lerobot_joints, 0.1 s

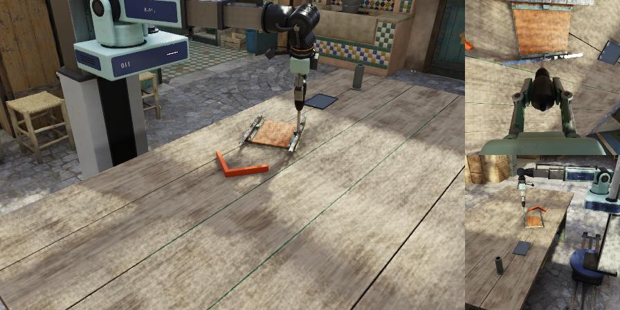R joints -12 91 107 107 16 -94 -12, 681 201 199, -12 26 -96, -40 87 28, 37. Torso joints 680. Base. Camera 1292 -750 610, -60 63 -50, 73 68 0
{"j1.pos": -12.3, "j2.pos": 90.6, "j3.pos": 107.4, "j4.pos": 107.4, "j5.pos": 15.8, "j6.pos": -94.3, "j7.pos": -11.6, "grip.pos": 39, "t1.pos": 680.0, "forward.pos": 0.0, "left.pos": 0.0, "turn_left.pos": 0.0}

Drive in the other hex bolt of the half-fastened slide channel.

{"j1.pos": -16.6, "j2.pos": 92.0, "j3.pos": 102.9, "j4.pos": 102.9, "j5.pos": 6.6, "j6.pos": -93.2, "j7.pos": -7.7, "grip.pos": 0, "t1.pos": 680.1, "forward.pos": 0.0, "left.pos": -0.1, "turn_left.pos": 0.0}
